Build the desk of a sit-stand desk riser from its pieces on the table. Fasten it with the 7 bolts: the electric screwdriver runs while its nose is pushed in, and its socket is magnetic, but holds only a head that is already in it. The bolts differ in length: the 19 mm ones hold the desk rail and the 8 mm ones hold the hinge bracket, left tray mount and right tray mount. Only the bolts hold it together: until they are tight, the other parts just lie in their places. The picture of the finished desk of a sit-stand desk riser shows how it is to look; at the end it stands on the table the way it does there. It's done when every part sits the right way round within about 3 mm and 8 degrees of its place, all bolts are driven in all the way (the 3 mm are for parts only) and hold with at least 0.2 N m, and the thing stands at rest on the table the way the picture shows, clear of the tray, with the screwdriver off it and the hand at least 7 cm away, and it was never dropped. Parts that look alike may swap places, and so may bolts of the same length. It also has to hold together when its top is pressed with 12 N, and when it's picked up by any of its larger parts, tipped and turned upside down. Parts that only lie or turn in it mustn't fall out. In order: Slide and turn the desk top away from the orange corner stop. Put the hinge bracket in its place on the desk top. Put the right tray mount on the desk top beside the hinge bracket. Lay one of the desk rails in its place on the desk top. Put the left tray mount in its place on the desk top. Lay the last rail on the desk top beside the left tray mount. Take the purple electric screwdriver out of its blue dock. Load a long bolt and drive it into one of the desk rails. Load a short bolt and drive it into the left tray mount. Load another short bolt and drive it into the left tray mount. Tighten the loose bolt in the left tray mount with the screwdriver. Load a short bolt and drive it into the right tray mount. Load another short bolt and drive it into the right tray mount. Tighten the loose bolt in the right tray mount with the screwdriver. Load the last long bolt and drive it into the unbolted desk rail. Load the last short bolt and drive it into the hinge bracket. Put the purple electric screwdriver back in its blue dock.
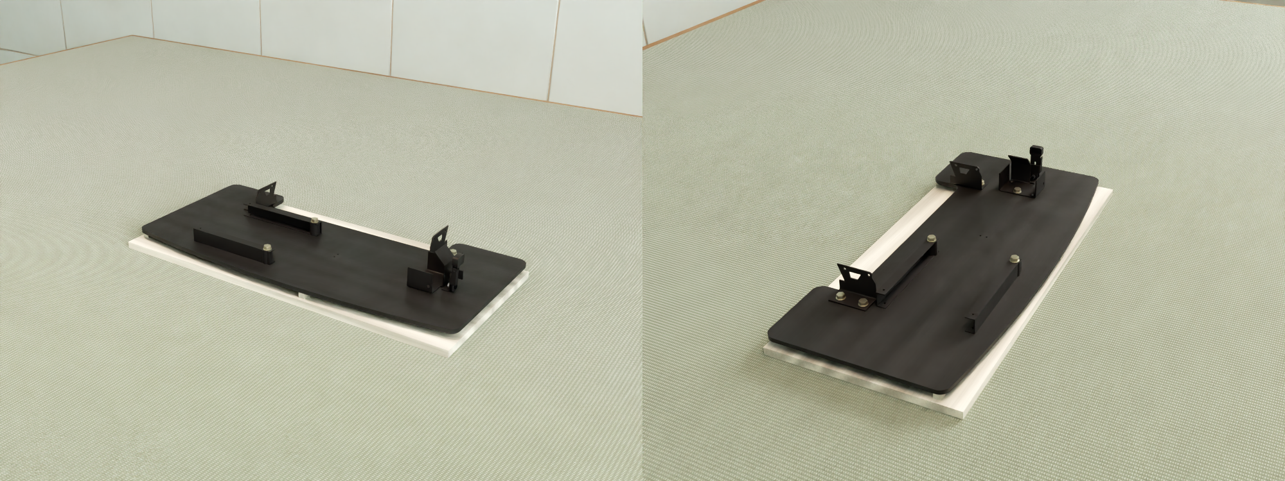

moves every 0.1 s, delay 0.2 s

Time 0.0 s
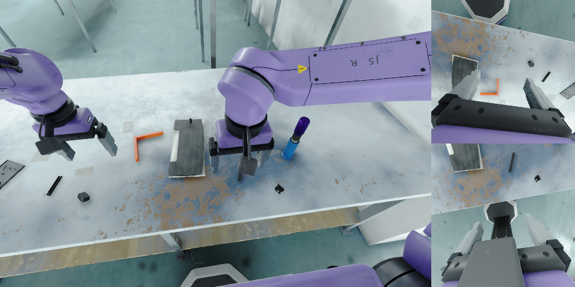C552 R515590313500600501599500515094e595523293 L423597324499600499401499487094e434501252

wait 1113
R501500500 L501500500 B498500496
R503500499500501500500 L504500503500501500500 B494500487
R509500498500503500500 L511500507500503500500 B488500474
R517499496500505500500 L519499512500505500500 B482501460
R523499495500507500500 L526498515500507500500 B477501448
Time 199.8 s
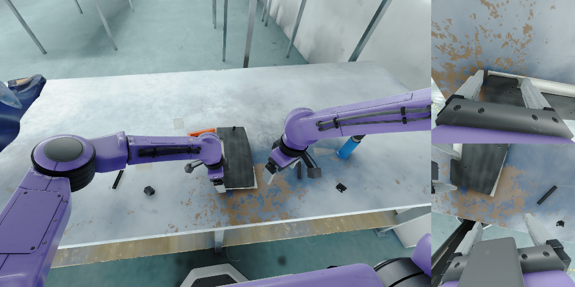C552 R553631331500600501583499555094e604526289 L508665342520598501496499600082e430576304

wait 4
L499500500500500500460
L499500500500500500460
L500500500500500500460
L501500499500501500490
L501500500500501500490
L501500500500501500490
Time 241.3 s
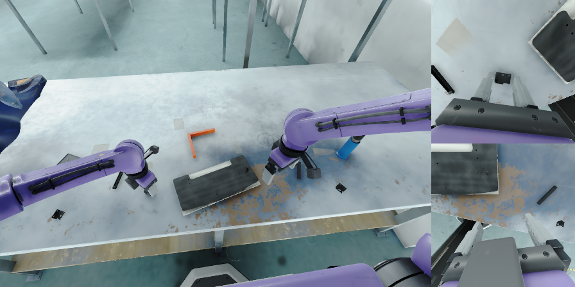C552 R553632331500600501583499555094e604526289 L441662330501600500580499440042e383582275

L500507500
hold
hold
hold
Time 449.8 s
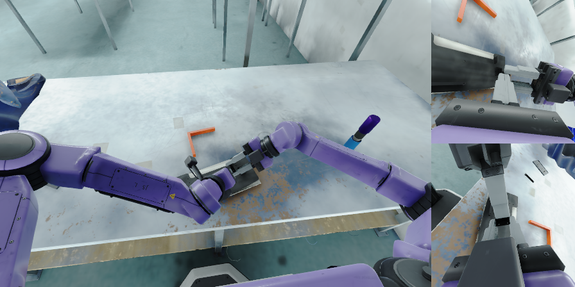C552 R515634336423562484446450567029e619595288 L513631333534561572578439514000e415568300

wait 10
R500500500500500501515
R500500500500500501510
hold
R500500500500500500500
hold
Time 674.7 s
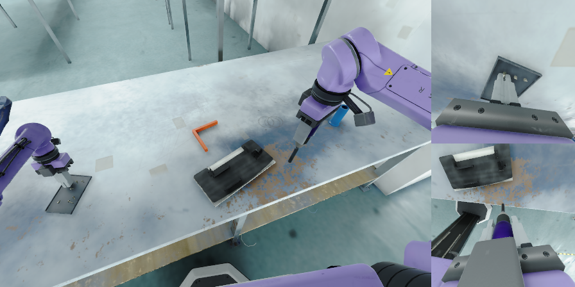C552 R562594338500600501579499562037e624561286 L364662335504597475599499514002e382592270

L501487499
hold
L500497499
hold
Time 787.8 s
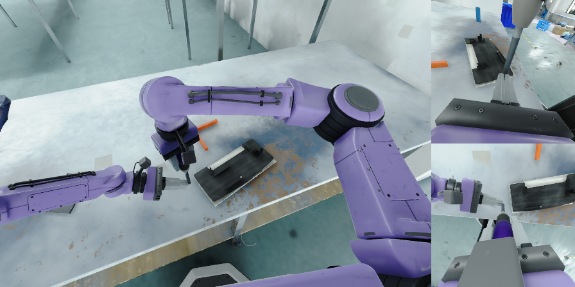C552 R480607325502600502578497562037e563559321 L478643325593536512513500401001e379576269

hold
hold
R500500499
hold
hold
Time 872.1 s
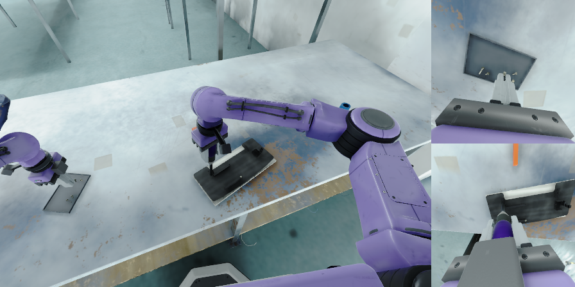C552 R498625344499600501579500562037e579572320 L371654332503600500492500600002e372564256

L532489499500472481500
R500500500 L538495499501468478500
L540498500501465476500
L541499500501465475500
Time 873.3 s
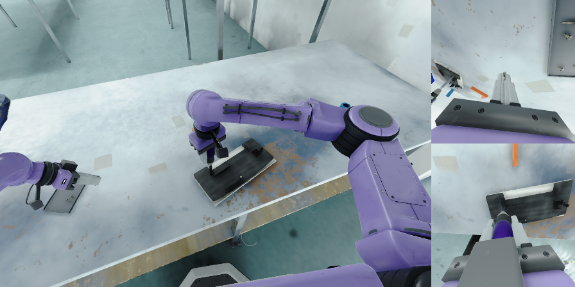C552 R497625342502600505579496562037e577570320 L399648332548583528423525558002e368569239

R491503488509500493500 L541499498489467474500
R490503488509500493500 L542499498485469474500
R490503488509500493500 L543500497482471473500
R490503488509500492500 L543500497479473473500
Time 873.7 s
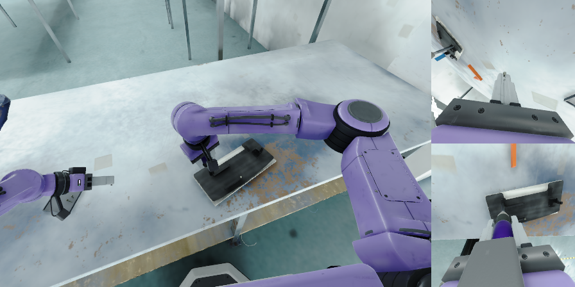C552 R494625338512598517577480560037e571567321 L413647332556569545418553520002e368572233

R490503488510499493500 L543500496476477473500e501498515
R490504488510499493500 L544498495474480472500
R491504488510499493500 L543498494472484472500
R491504489509500493500 L543498494470486472500
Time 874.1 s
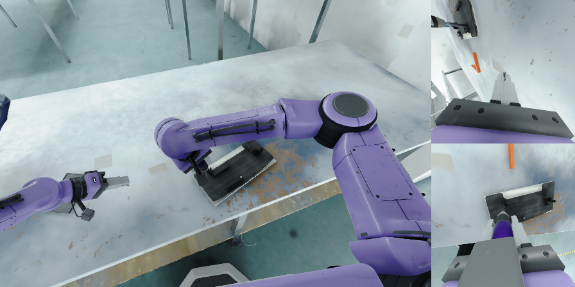C552 R491626335520594527575468557037e562563321 L425648331560563549433573488002e368571236

R492502492508500495500 L542498494469490472500
R495500495506500496500e483496498 L542498494468493472500
R497496497 L541497494468495471500e507506532
R499494498 L540496493468497471500
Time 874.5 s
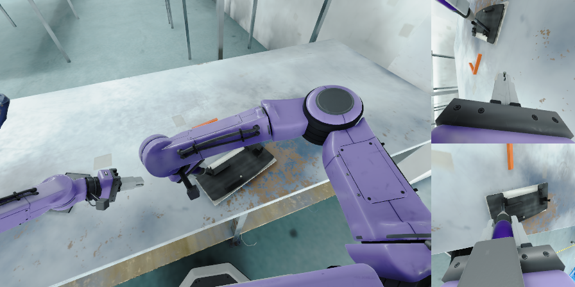C552 R488627331528588538572455553037e554559320 L440646329571557541465579450002e369569244

R500486499 L539496493468498471500
R499476499499500500500 L538495494468499471500
R496463498495500504500 L538495494468499471500
R493451497489500508500e516481499 L538495494468499470500
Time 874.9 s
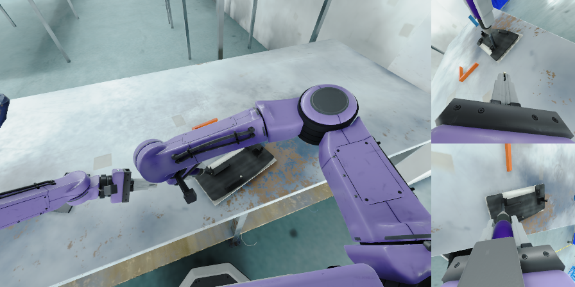C552 R487625330529587540571452552037e552558320 L453645327585545527491564424002e371571254

R488442496481500515500 L537494494468499470500e515525525
R485439496475500519500 L536493495468499471500
R484445496473500521500e525502502 L536493496471498474500
R484456495474500521500 L537493498476499478500
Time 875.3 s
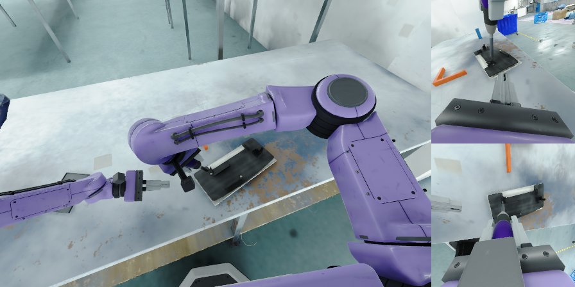C552 R486615330525590534573459555037e556553319 L463644325595526516505538408002e376576264

R489477496481500515500 L534493500484499485500
R494496497489500509500 L529493501
R498506498 L519495501
hold
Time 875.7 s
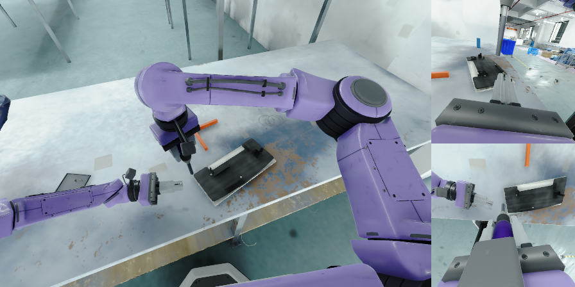C552 R481600329503600505578495562037e563555320 L476643324599502513513504401002e381585270

hold
R500500499
hold
hold
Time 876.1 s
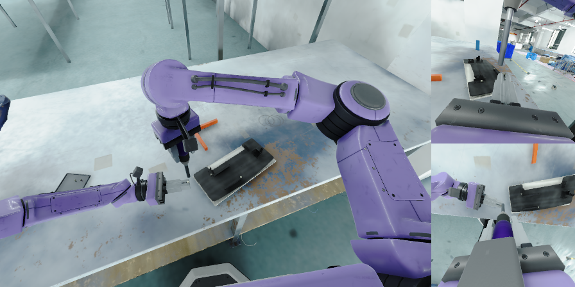C552 R481601328500600501578500562037e563557320 L480642325599499513513500401002e382587272

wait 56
R500501497
R499503491
R499505490
R499505492
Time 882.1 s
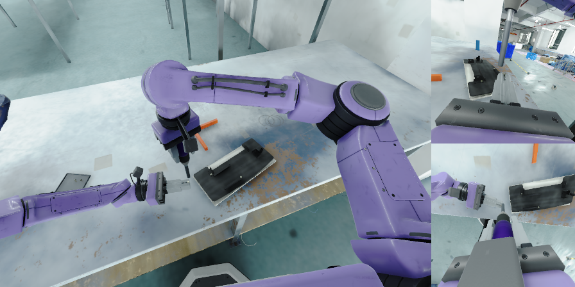C552 R481601328500600501578500562037e564557320 L481642325599499513513501401002e382587272

R500504496
R500505498
R500506499e500508501
R500507499
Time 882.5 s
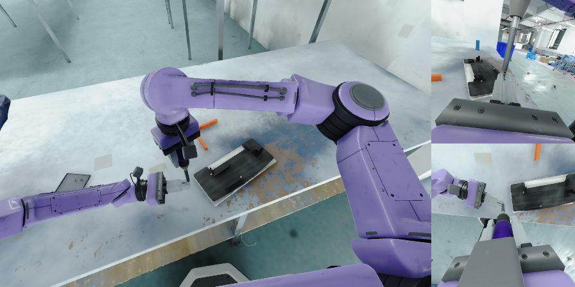C552 R480603326500600501578500562037e564558320 L481642325599499513513501401002e382587272

R500508500
R500508500 L501498500
R500507500 L500497500500500502500
L499497500499500505500
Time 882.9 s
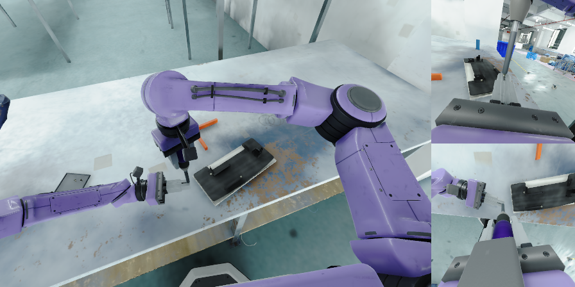C552 R480605325499600501578500562037e564559321 L480642325599500513513500401002e382586272

L499497500499500509500
L498497500499500511500
L499497500499500512500
L499497500498500512500
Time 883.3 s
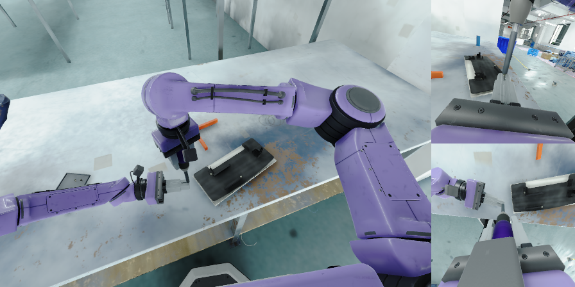C552 R480606326499600501578500562037e564560321 L480642325599507514514500401002e381584272

L499497500498500511500
R500503499 L498497500498500511500
R499503499 L498497500498500511500
L499497500499500512500
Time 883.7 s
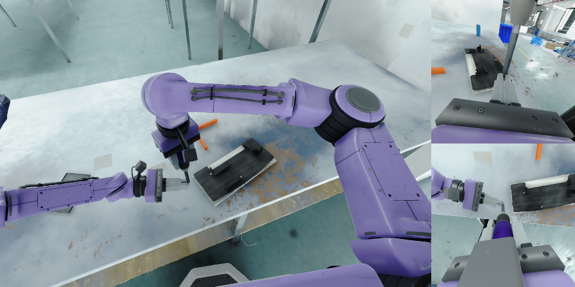C552 R480606326500600501578499562036e563559321 L480641325597520513513500401003e380578272

L499497500499500512508
L500498499499500512490
R500499500500500500500 L500500500500500499500
hold
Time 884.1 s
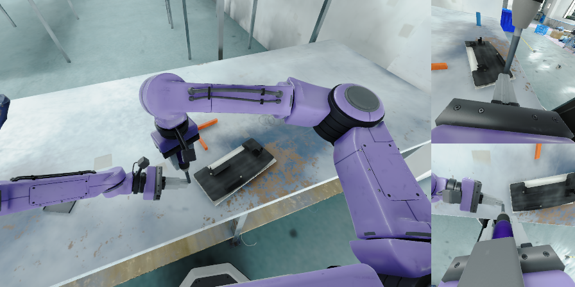C552 R480606325502600501578498562037e563559320 L479641325593534513513500401000e381571273

L500500500
hold
hold
hold
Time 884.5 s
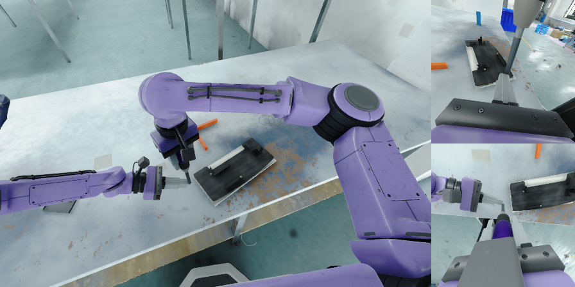C552 R480605325502600500578498562037e562558320 L479641325594532513513500401000e381570273

hold
hold
hold
hold
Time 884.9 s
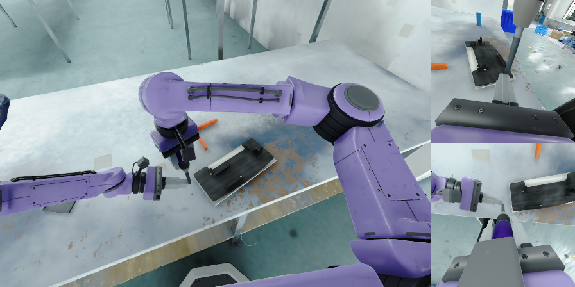C552 R480605325502600500578498562037e562558320 L479641325594531513513500401000e380571273

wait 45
R500498500
R501493500501500502500
R502488499501500503500
R503484499502500503500
R503484498501500502500
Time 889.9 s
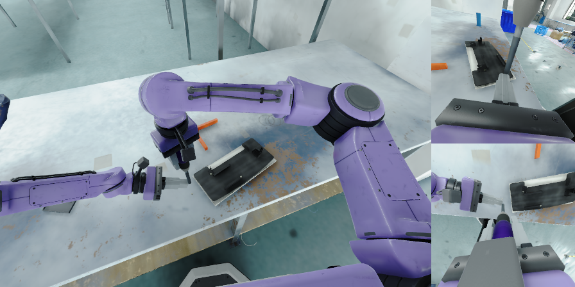C552 R480605325502600501578498562037e562558320 L479641325594531513513500401000e380571273

hold
hold
hold
hold
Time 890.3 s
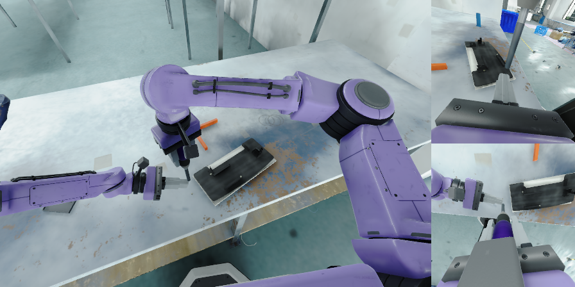C552 R481601325499600502578499562037e564556320 L479641325594531513513500401000e380571273

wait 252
R500498500
R502492500 L494498499
R505485501e504496499 L486497498
R517481506 L481496497503505503500
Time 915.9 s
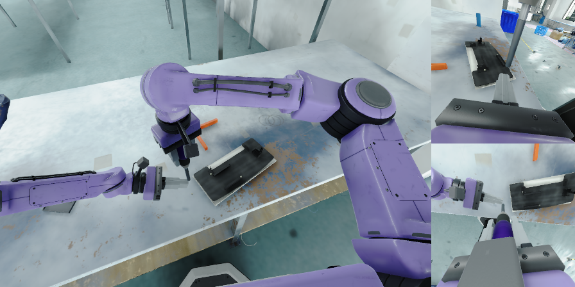C552 R481600325499600502578499562037e565556320 L479641325594531513513500401000e380571273

R532481512 L480497496507511506500
R545483518e541497494 L488499496513519510500
R554484522 L498501497517526514500
R558483524 L505503497519530516500
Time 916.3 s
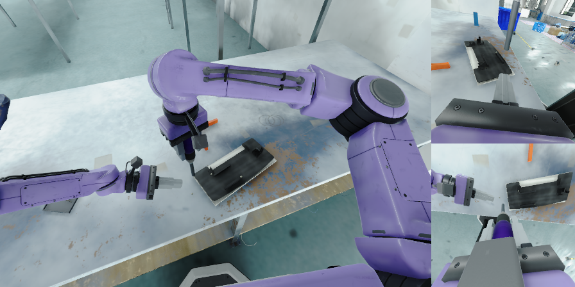C552 R487595328499600502578499562037e569554320 L473640324594534508507504400000e380569271

R559482525500500500500e547500487 L508505498520532517500
R557482523 L508506498521533517500
R554484521 L508506498521533517500
R546487517 L507506500521533518500
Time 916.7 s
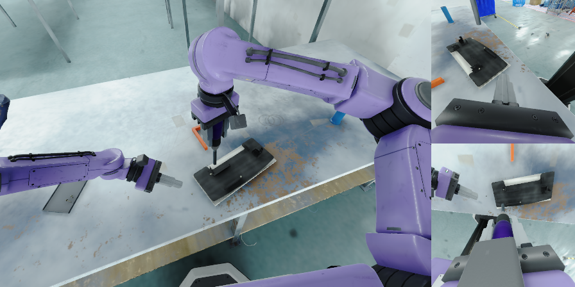C552 R504590335498600502578500562037e583553316 L474641323587549488475523406000e385562278

R536489513 L507505501521532518500
R523492508e514501493 L507505502521533518500
L506505502521532517500
L506505503521533517500
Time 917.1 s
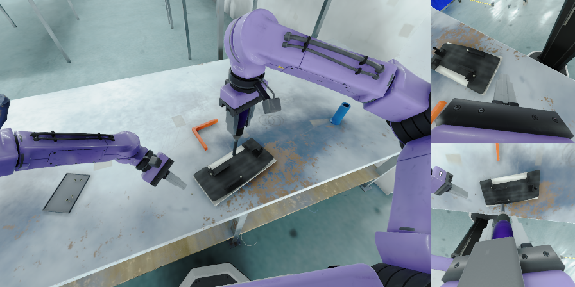C552 R517587340498600502578500562037e594553312 L476643323571566475443533425000e396554287

R501499500 L505505504522532517500
L506504504522532517500e540476510
L506504505522532517500
L506503505521533517500
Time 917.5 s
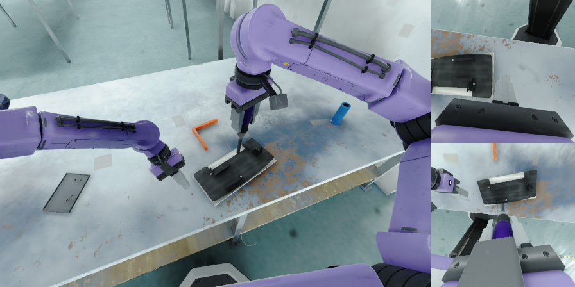C552 R520586341499600502578500562037e596554311 L478645325544585471413533462000e408546292

L506503506521533517500
L506503506520532517500
L506503507520530516500
L505509506517526514500
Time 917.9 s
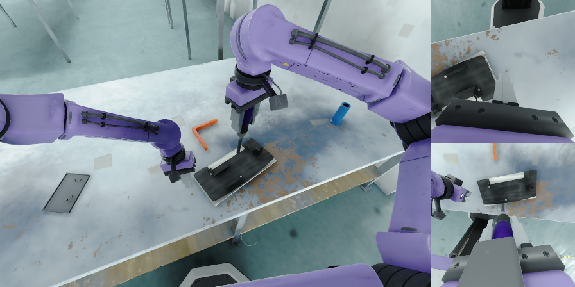C552 R520586341499600502578500562037e596554311 L479646327522595479403522497000e421539294

L504516505514521511500
L503521503510514507500
L502522502
L501517501e510509505
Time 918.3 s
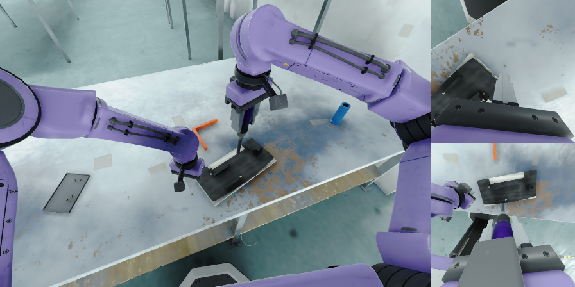C552 R520586341499600502578500562037e596554311 L481649329501600496405502531000e435533294

L501510500501501501500
hold
hold
hold
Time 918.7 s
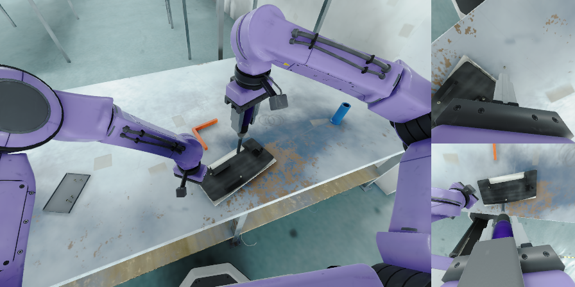C552 R520586341499600502578500562037e596554311 L482654329499600499406499535000e440535295

L500500500
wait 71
L499503499
L499508499
L499513499
L499515500
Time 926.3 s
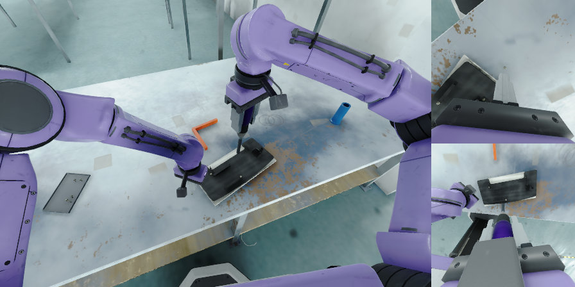C552 R520586341499600502578500562037e596554311 L482654329498600499406499535000e440535295

L499513500
L499510498
L499506497
L498503496
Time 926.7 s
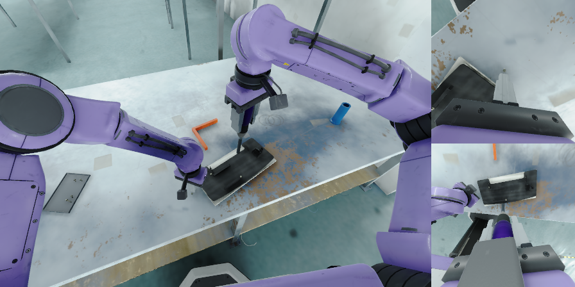C552 R520586341499600502578500562037e596554311 L481659329498600499406499535000e442538297

L498501496
L498500496
L499497497500500499500
L499492498501500499514
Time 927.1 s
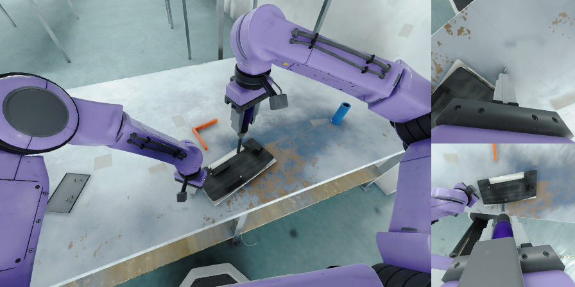C552 R520586341499600502578500562037e596554311 L481660328498600499406499535000e442538297

L499488498502500499510
L499487496504500499500
L499489495505500498500
hold
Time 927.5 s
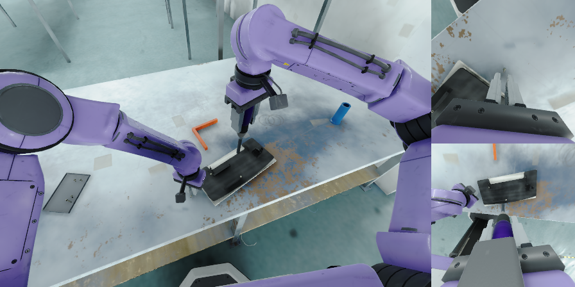C552 R520586341499600502578500562037e596554311 L481659328499600500406499535014e441536296

hold
hold
hold
hold
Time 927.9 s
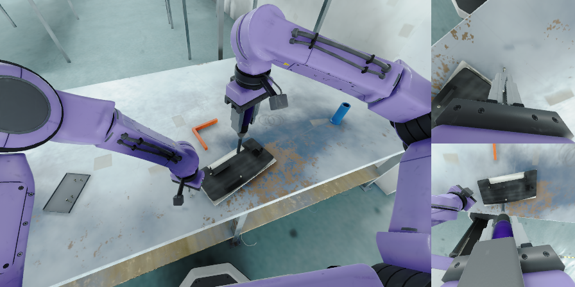C552 R520586341499600502578500562037e596554311 L480656327501600504406499535010e442532294

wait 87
L500501499
L500504499500501500500
L500506499500502500500
L500507499500503500500
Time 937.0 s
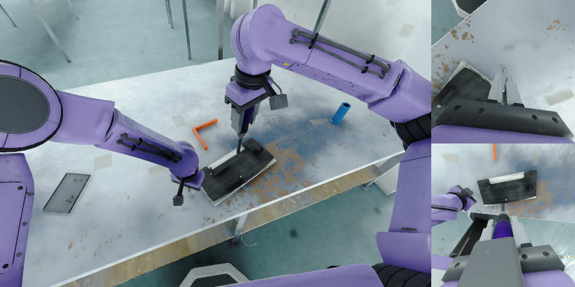C552 R520586341499600502578500562037e596554311 L480656327501600505406499535010e442532293

L500507499500504501500e499507504
L500507499
L500507500
L500507500
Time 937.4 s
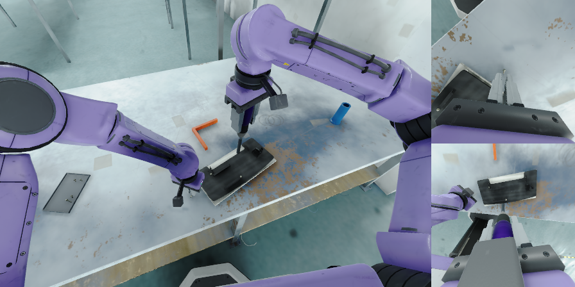C552 R520586341499600502578500562037e596554311 L480658326501600504407499537010e442534294

L500508500
L500508500
L500506500
hold
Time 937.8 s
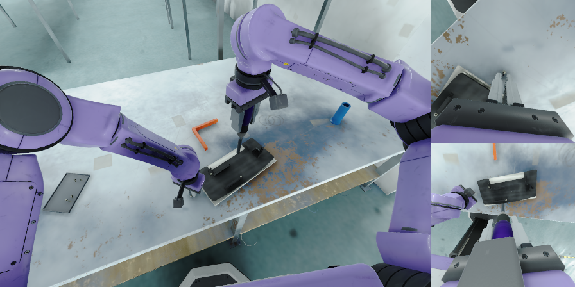C552 R520586341499600502578500562037e596554311 L480660326500600504408499539010e443536295

hold
L500500500
hold
hold
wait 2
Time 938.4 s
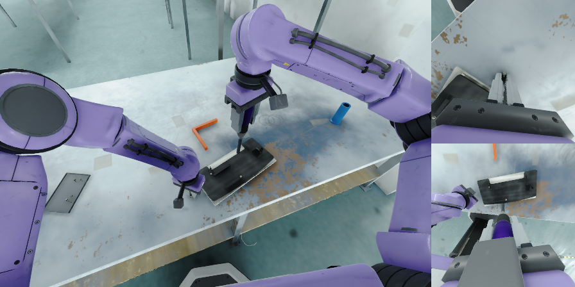C552 R520586341499600502578500562037e596554311 L480661327500600504408499539010e443537296

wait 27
L500499500
hold
hold
L501500500
hold
hold
L500500500
hold
hold
hold
hold
hold
hold
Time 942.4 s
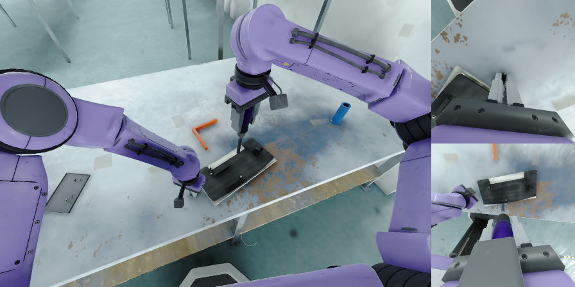C552 R520586341499600502578500562037e596554311 L481661327500600504408499539010e443537296

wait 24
L500500500500500500497
L500500500500500500509
L500500500500500500497
L500500499500500500497
L500500499500500500497
hold
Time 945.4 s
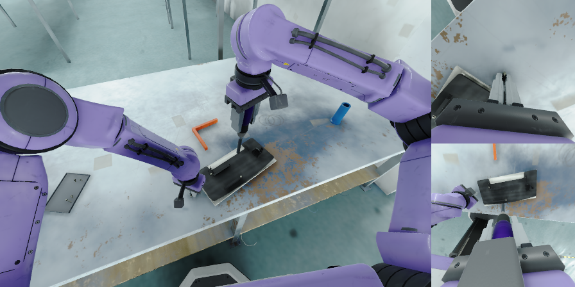C552 R520586341499600502578500562037e596554311 L481661327500600504408499539008e443537296

hold
L500500500500500500509
hold
hold
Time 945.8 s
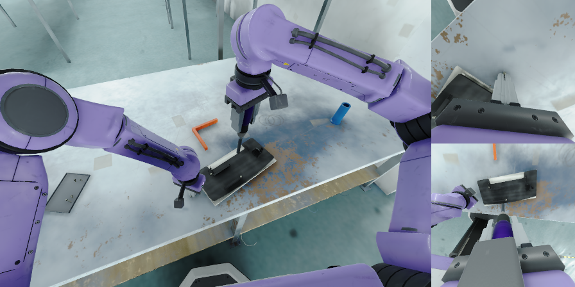C552 R520586341499600502578500562037e596554311 L481661327500600504408499539001e443537296

L500500500500500499509
hold
hold
L500500500500500500500
